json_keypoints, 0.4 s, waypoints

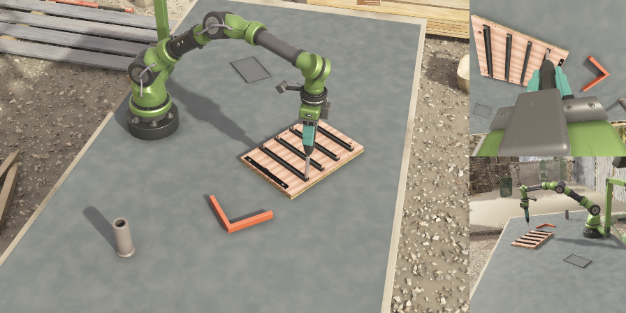R 532 -140 178, -1 1 -100, -3 -100 -1, 30. Camera 716 -1380 1203, -23 71 -66, 96 29 -2
{"arm": {"points": [533.0, -141.2, 298.4, 532.6, -115.3, 178.6, 531.2, -165.0, 178.2]}}

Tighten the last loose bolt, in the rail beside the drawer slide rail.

{"arm": {"points": [532.8, -141.8, 300.7, 532.2, -130.6, 180.8, 531.6, -151.0, 180.7]}}
